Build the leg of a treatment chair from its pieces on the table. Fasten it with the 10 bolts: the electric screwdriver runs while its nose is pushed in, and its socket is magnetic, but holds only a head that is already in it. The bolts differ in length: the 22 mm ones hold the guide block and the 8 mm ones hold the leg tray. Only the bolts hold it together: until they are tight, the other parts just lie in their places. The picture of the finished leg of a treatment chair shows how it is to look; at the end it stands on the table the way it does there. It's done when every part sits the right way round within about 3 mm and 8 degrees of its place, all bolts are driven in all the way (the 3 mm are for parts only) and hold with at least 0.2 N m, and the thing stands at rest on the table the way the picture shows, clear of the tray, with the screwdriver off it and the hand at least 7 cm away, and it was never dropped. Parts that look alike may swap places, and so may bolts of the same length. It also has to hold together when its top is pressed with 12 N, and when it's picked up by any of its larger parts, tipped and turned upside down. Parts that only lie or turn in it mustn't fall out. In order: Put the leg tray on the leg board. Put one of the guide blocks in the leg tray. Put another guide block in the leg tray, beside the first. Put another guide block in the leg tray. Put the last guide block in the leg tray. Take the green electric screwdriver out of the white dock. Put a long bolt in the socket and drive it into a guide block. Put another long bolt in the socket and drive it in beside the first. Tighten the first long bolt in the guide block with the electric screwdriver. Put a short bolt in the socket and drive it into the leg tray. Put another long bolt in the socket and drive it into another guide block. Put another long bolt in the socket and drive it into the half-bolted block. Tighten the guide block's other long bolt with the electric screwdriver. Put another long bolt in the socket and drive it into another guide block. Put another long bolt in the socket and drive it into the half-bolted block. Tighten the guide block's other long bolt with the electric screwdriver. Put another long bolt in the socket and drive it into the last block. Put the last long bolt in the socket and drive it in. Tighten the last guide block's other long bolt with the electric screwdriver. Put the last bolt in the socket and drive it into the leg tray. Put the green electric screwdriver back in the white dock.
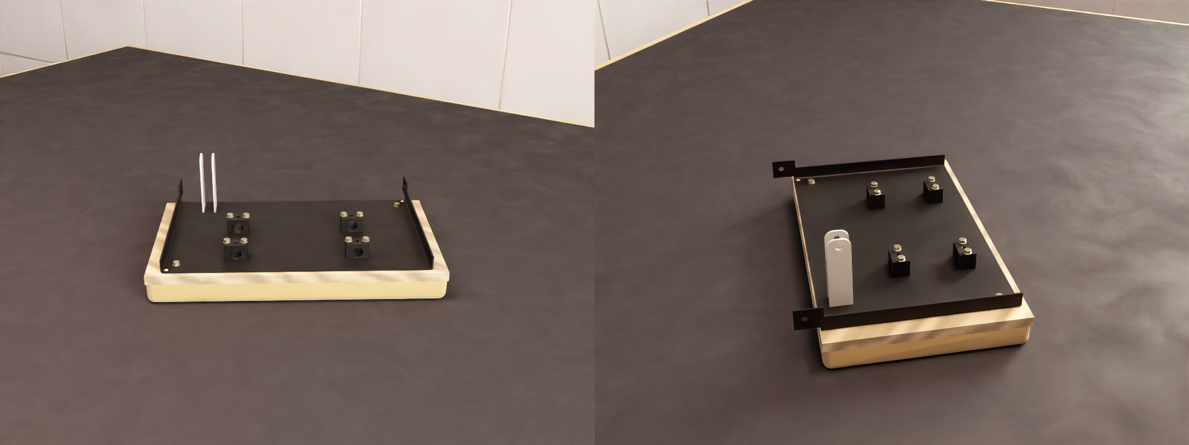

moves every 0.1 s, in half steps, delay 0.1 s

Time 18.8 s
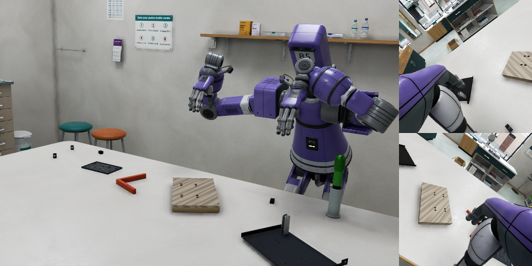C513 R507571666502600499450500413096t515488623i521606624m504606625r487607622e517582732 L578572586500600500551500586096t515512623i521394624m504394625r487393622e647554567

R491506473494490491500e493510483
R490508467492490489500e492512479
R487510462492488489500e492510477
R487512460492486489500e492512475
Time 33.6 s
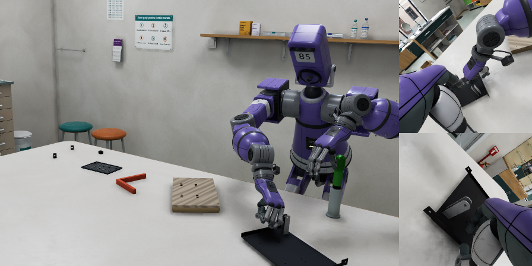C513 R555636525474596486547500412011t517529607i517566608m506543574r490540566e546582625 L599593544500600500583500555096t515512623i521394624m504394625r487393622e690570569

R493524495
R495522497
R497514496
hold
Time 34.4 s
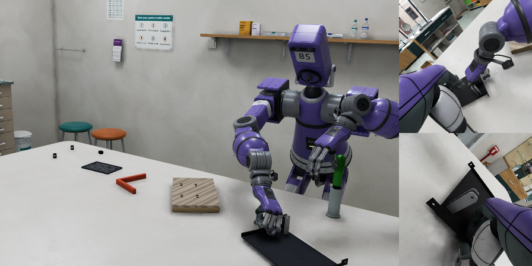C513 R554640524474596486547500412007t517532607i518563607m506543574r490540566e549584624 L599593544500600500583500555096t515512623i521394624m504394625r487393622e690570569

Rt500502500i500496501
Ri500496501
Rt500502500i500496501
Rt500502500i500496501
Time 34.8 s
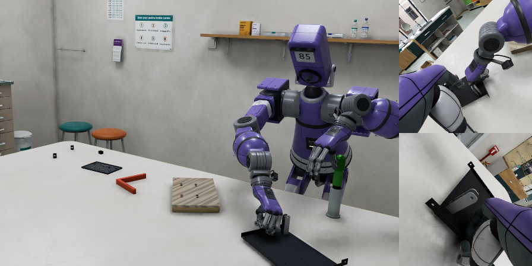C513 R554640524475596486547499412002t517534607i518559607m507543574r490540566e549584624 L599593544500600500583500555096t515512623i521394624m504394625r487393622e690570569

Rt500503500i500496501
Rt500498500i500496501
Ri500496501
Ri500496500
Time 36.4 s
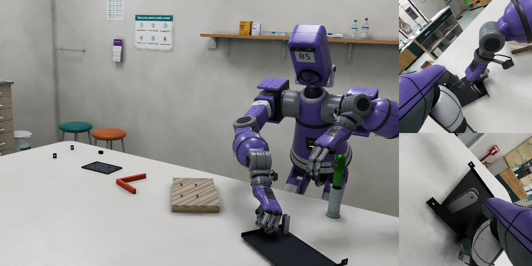C513 R554640524474596486546500411000t517539606i519551606m507543565r490541557e548584625 L599593543500600500583500555096t515512623i521394624m504394625r487393622e690570569

R494504538502508500500m500501498r500501499
R492506550502510500500t502515490i503486490r500501499
R489506557502512500500m500501499r499501499e440502541
R490508559502512500500t501513491
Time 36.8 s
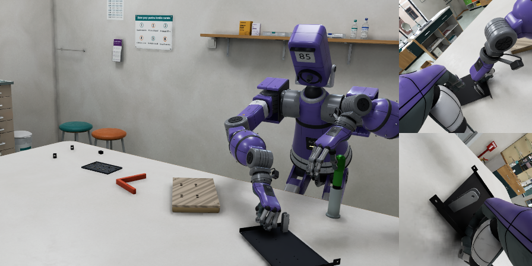C513 R554640532473596488541500409000t519541605i519553607m507544563r490543556e538585631 L600593543500600500583500555096t515512623i521394624m504394625r487393622e690570569

R490506561502512500500t501512492
R492508562502510500500i504483487
R490508563502510502500i504483488
R490508563502510502500i504483487
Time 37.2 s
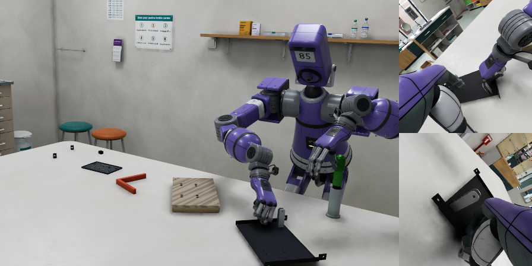C513 R553640543472596490534499406000t519541605i519554608m507545563r489543556e529586639 L599593543500600500583500555096t515512623i521394624m504394625r487393622e690569569

R492508560502508500500
R494508560502508500500e466504538
R492508558502508500500t500511493
R492508560502508500500
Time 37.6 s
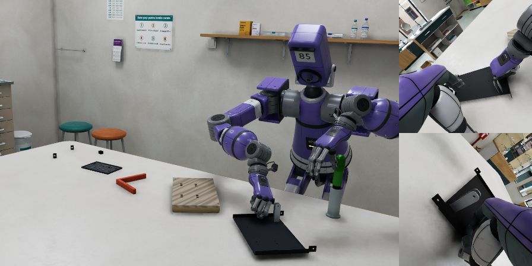C513 R552640553472595491528499404000t518541605i519554608m507545563r489543556e522586647 L599593543500600500583500555096t515512623i521394624m504394625r487393622e690570569

R492508560502506500500
R495508554502506502500i504482486
R497508541t501510494i504483487
R497508529
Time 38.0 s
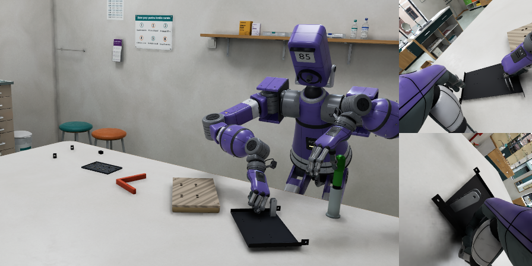C513 R551640562471595492524499403000t518541605i519554607m507545563r489543556e519587652 L599593543500600500583500555096t515512623i521394624m504394625r487393622e690570569

hold
Ri504483487
hold
hold
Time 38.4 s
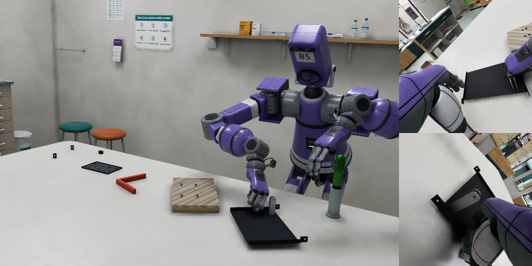C513 R551640564471595492524500403000t518541605i519553607m507545563r489543556e518588654 L599593543500600500583500555096t515512623i521394624m504394625r487393622e690570569

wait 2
Ri504483486
Ri504483487
Rt500507497i503485489
R497510505t500504498i503488491
R497506505t500502499i501494496
R499502506t500501500i500500501
R501492506t500499500i500502501
R503486506t500498500i500502501
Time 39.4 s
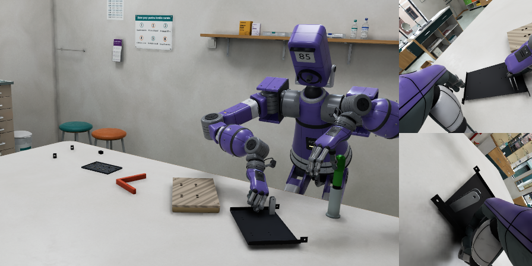C513 R551640564471595493524500403000t518540605i519554607m507545563r489543556e518587654 L599593543500600500583500555096t515512623i521394624m504394625r487393622e690570569

R505472503t500497500i500502500
R506458501t500496500i500503499e495474495
R504460499t500494501i499506499m500499505r500498504
R502468500m500498507r500499505
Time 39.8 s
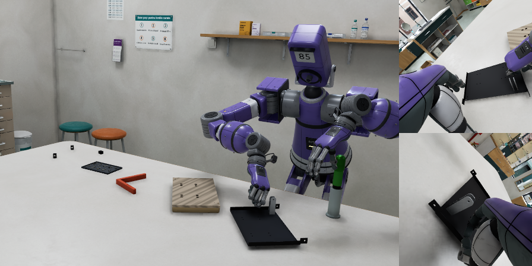C513 R552633565471595493524500403000t518536605i519558607m507545563r489543556e517583653 L599593544500600500583500555096t515512623i521394624m504394625r487393622e690570569

R500482500t500496501m500498507r501499505
Ri500501501m499500506r501499506
Ri500501501
R500500500r500499504
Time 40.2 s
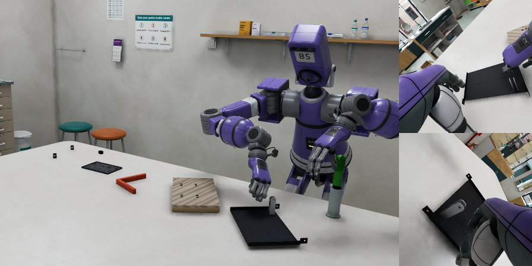C513 R552630565471595493524500403006t518532606i518562608m506543572r490541563e517582653 L599593544500600500583500555096t515512623i521394624m504394625r487393622e690570569

Rm500501502
hold
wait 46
R500494500 L500494500
R500480500 L500484500
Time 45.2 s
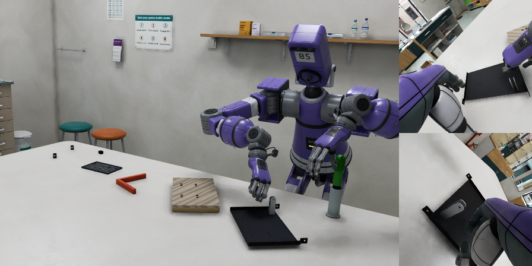C513 R552630565471595493524500403007t518532606i518563608m506544574r490540566e517582653 L599593543500600500583500555096t515512623i521394624m504394625r487393622e690569569

R500456500 L500466500
R500430500 L500444502
R498412500 L500426502
R498408502e495450493 L500418500
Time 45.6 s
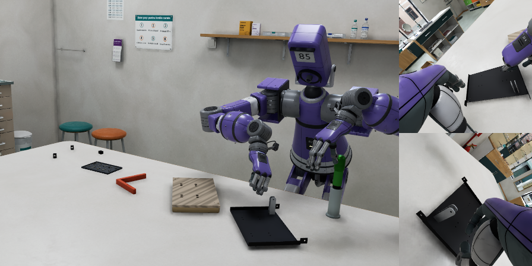C513 R552620565471595493524500403007t518532606i518563608m506544574r490540566e516577653 L599585544500600500583500555096t515512623i521394624m504394625r487393622e687566568

R500416500 L498414500e475456494
R500440498 L498418500
R502466498 L498432500
L500458500
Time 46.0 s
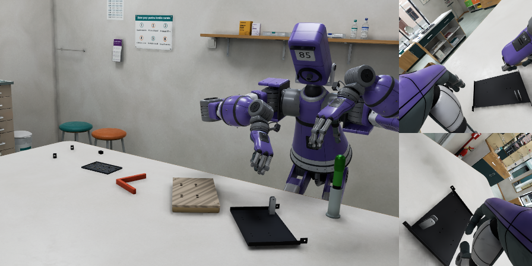C513 R552605565471595493524500403007t518532606i518563608m506544574r490540566e516568652 L599568544500600500583500555096t515512623i521394624m504394625r487393622e683558567

L500472500
R500500500
hold
hold
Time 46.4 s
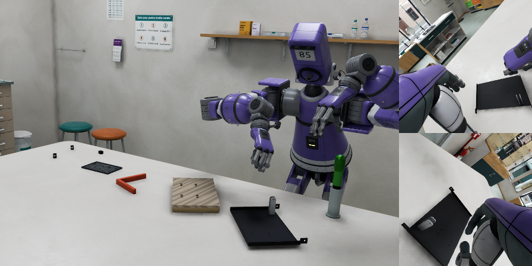C513 R552604565471595493524500403007t518532606i518563608m506544574r490540566e516568651 L599563544500600500583500555096t515512623i521394624m504394625r487393622e681556567

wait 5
B500499500
B501496502
B502491504
B503485506
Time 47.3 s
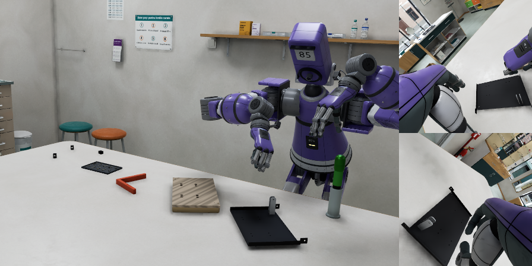C513 R552604565471595493524500403007t518532606i518563608m506544574r490540566e514568651 L599563544500600500583500556096t515512623i521394624m504394625r487393622e680556568

B504481507
R498500500 B505477508
B505473510
L498500500 B506469512
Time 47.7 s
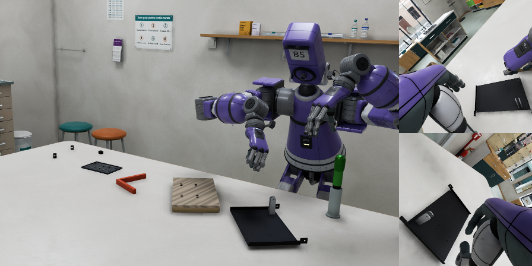C513 R546604566471595492526500404007t518532606i518563608m506544574r490540566e507568652 L594563546500600500582500557096t515512623i521394624m504394625r487393622e675556572

B507466513
B508465513
B508463514
B508461515
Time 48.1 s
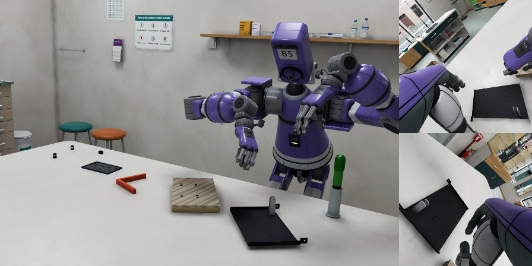C513 R537604567472595491530500405007t518532606i518563608m506544574r490540566e494568651 L585563549500600500580500560096t515512623i521394624m504394625r487393622e665556578

B508460515
B508460515
B508461515
B508462515
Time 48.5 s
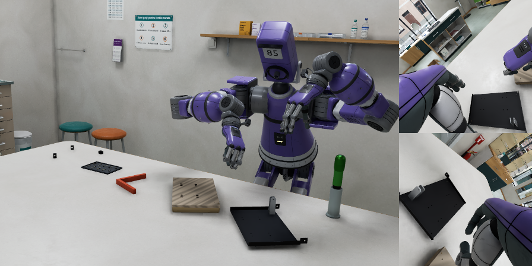C513 R527604568472595490534500406007t518532606i518563608m506544574r490540566e480568651 L575563553500600500577500564096t515512623i521394624m504394625r487393622e654556585

B508463514
B507465513
B507468512
B506471511
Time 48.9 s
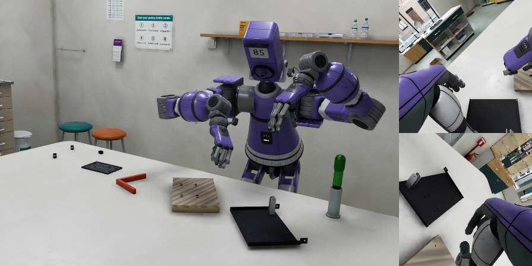C513 R517604569472595489538500407007t518532606i518563608m506544574r490540566e468568650 L566563555500600500574500567096t515512623i521394624m504394625r487393622e644556590

B505475510
B504479508
B504483507
B503488504
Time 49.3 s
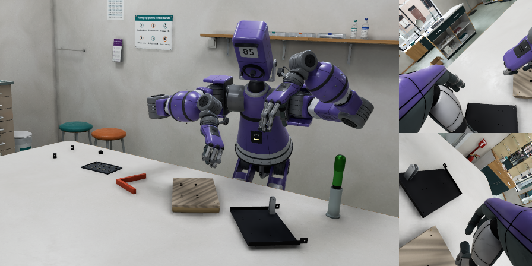C513 R511604569473595488540500408007t518532606i518563608m506544574r490540566e460568648 L561563557500600500573500569096t515512623i521394624m504394625r487393622e637556594

B501493502
hold
hold
hold
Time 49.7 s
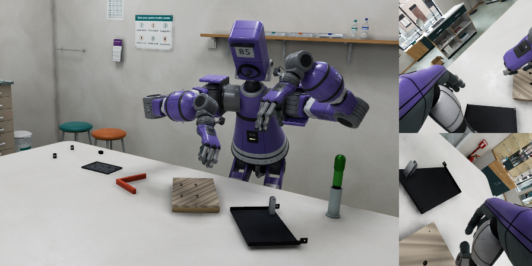C513 R509604570473595488541500409007t518532606i518563608m506544574r490540566e458568648 L559563557500600500572500569096t515512623i521394624m504394625r487393622e636556594

hold
hold
hold
hold
hold
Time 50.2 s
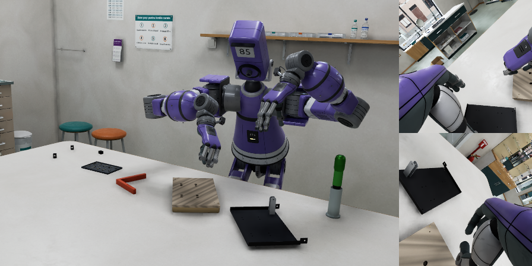C513 R509604569473595488541500409007t518532606i518563608m506544574r490540566e458568648 L559563557500600500572500569096t515512623i521394624m504394625r487393622e636556594

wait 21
Li499500500m500505500r500501500
Li497500500m500529496r500518501
Li496500500m501553477r501548490
Li496500500m502551460r502562461
Li497500500m502529457r502542450
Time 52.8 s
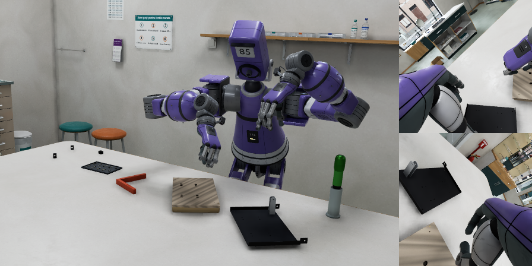C513 R509604569473595488541500409007t518532606i518563608m506544574r490540566e458568648 L559563557500600500572500569076t515512623i517395624m505447602r488445608e636556594

Lm501509473
Lm500501490r501501482
Lm500501497r500500492
hold
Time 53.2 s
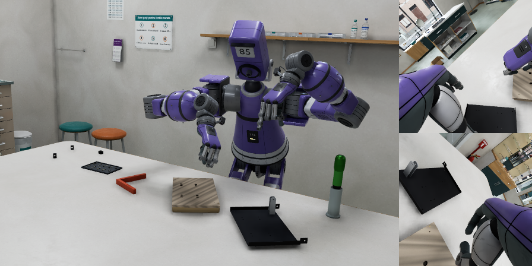C513 R509604569473595488541500409007t518532606i518563608m506544574r490540566e458568648 L559563557500600500572500569071t515512623i515396624m506456575r490460568e636556594

Lr500500498
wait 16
R506502499501502496500t499497500i499503500 L501502494500496500500t500495501i500505501
R515504495504506489500 L504508485498490498500t500489501i500511501
R536512488510512476500t500497500 L504520465495478495500t500488501i500512500
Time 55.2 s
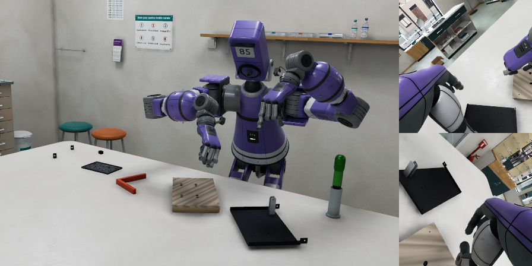C513 R510604569475596489540500408009t517530606i518565608m506544574r490540566e459569648 L559563556500600500571500570065t515509624i515401626m506457575r490460566e636556594

R561524479516518461500 L508532442492462489500t500489499i500508498
R579540476516522453500 L514546425492452487500t500490494i500508490
R587558475516524449500 L518558414492450487500t500488486i500511483
R582574480512522453500e538560483 L519568411492452487500t501489484i501510485
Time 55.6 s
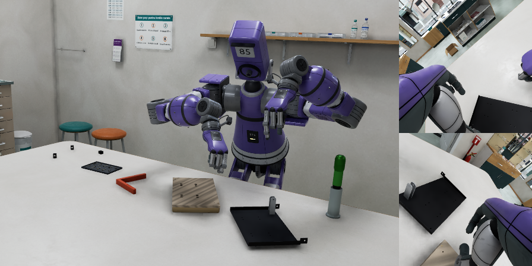C513 R524610566501600501527500404012t517528606i517566608m506544574r490540566e466577642 L561571544508600496550500587041t515493621i515416619m506457575r490460566e631557592

R570586484508518462500 L522572413493454485500t501491488i501510492
R553588489505512473500 L520578415494456487500t501489495i501510498
R535584494503508481500 L519584420496458487500t501490499
R520564497 L516590426496462489500t501491500i501505500e447522489
